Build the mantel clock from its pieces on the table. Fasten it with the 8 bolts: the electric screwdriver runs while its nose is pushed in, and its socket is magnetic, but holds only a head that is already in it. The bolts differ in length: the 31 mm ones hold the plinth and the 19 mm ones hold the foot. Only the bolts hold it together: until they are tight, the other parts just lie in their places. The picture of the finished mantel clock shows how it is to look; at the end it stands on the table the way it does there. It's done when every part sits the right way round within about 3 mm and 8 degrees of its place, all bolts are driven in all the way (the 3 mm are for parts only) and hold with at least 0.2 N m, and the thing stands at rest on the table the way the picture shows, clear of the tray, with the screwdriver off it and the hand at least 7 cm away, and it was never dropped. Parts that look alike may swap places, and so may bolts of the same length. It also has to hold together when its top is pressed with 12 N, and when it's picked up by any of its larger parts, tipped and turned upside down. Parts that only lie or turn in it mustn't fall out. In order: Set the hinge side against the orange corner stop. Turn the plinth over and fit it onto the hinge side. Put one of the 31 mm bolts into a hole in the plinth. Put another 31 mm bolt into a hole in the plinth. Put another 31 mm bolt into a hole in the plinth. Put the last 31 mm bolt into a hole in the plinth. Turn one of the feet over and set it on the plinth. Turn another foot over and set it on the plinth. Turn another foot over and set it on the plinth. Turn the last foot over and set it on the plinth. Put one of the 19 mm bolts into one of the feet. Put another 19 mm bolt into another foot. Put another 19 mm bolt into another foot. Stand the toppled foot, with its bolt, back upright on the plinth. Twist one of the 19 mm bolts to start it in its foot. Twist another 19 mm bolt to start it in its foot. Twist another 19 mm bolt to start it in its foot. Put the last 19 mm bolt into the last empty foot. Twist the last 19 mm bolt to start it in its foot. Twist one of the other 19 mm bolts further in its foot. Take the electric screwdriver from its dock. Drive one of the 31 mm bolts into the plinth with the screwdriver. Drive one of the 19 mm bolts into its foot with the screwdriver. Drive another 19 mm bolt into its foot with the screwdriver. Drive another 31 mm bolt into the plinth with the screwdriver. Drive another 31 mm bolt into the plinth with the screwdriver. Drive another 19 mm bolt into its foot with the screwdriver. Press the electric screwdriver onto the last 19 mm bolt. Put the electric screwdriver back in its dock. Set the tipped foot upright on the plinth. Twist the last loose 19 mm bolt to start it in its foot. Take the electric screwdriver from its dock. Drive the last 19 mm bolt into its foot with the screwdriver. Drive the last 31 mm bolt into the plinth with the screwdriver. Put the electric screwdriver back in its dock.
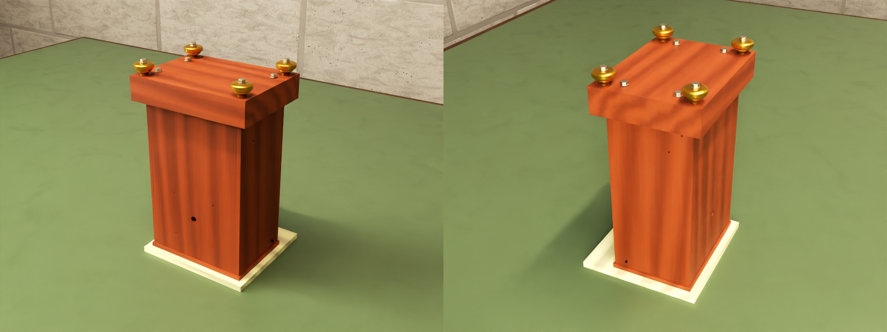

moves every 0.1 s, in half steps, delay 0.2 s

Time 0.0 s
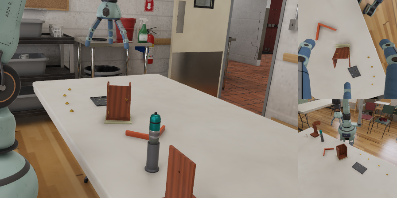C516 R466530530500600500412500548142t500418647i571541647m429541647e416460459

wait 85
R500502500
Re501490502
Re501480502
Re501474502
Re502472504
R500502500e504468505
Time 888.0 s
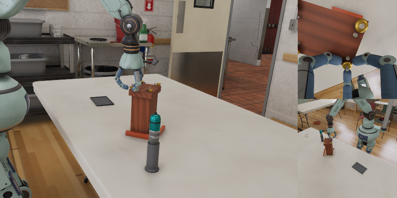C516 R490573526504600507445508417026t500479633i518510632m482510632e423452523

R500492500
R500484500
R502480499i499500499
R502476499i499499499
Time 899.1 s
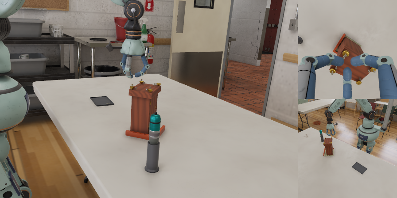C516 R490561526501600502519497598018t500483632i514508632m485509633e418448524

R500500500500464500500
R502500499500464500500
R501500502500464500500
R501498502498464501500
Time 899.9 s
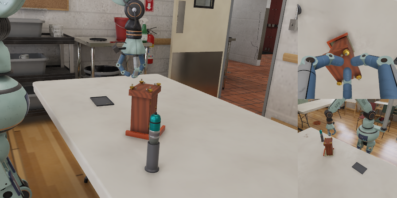C516 R490560527501600502464499593018t500483632i514508632m485509633e418448524

R501498502500464500500
R500500500498464501500
R500500500498464501500
R500500500500464500500
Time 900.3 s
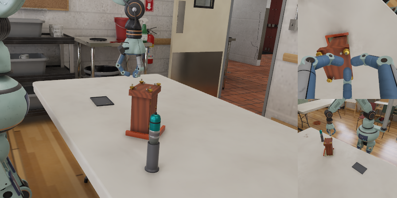C516 R490560527500600501440499580018t500483632i514508632m485509633e419448525

R500500500500464500500
R500500500500466500500
R500500500500468500500
R500500500499470498500
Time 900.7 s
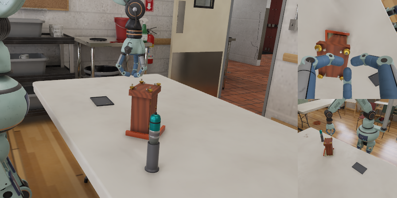C516 R490560527499600501420499560018t500483632i514508632m485509633e419448525

R500506500497476499500
R500512500498484501500
R502510499500492500500
R500504500
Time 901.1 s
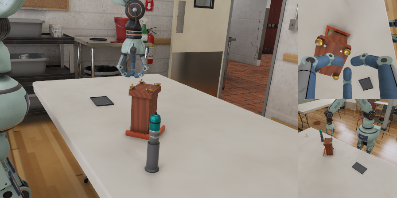C516 R490561527500600500410500544018t500483632i514508632m485509633e419448525

hold
R500500500500500500500
hold
hold
hold
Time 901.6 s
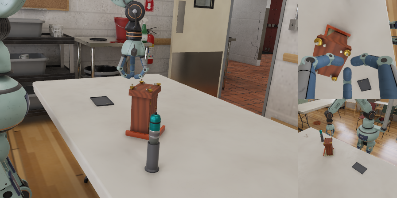C516 R490562527500600500410500543018t500483632i514508632m485509633e419448525

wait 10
R500508500
R501520497
R500526496
R500526496
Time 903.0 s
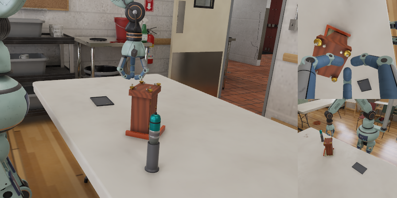C516 R490564527500600500410500543018t500483632i514508632m485509633e420449525

R498524496
R499520498
R495512498
R486504493
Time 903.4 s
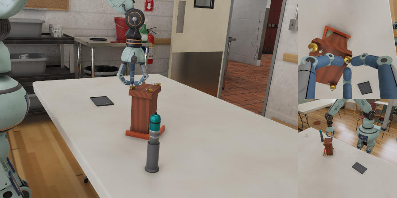C516 R490569526500600500410500543018t500483632i514508632m485509633e423451525

R484500494
R491500499
R497500503
R500500504
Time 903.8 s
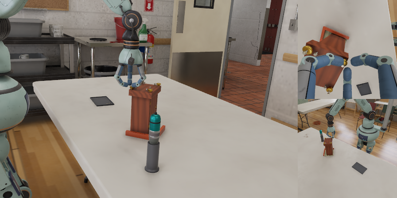C516 R488570525500600500410500543018t500483632i514508632m485509633e422450524

R499500503
hold
hold
R501500502
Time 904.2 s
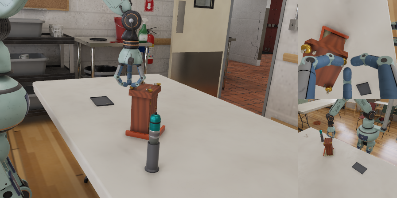C516 R487570526500600500410500543018t500483632i514508632m485509633e421450525

R500500500
R501500497
R507500497
R516502502
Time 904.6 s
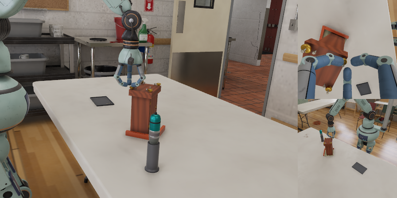C516 R488570525500600500410500543018t500483632i514508632m485509633e421450525

R517502504
hold
R502500499t500505500i496498500m504497500
hold
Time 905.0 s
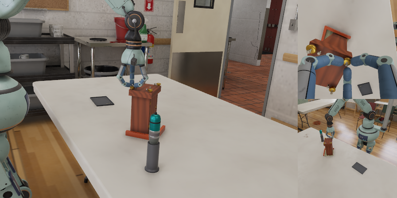C516 R490570526500600500410500543018t500483632i514508632m485509633e423452525

Rt500505500i496498500m505497500
Rt500504500i496498500m505498500
Rt500504500i496498500m505498500
Rt500504500i496498500m505497500
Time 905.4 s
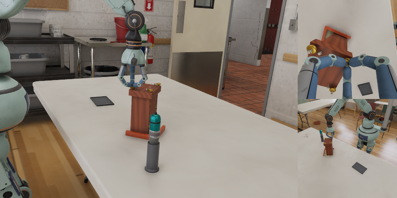C516 R490570526500600500410500543007t500489633i510506632m490506633e423452525

Rt500500499i499499500m501499499
Rt500501499i498499498m502498498
Rm502499497
Rt500501499
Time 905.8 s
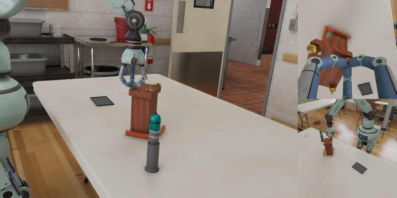C516 R490570526500600500410500543004t500490633i509505633m492505633e423452525

hold
hold
hold
hold
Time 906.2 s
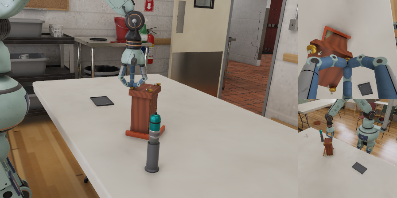C516 R490570526500600500410500543004t500490632i509505632m492505632e423452525

R500500500500526500500
R500502500500566500500
R500502500500592500500
R500500500500600500500
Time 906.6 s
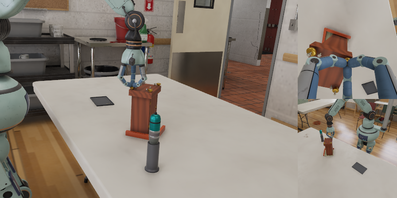C516 R490570526500600500423500563004t500490632i509505632m492505632e423452525

R500500500500598500500
R500502500500600500500
R500502500502600499500
R500500500502598499500
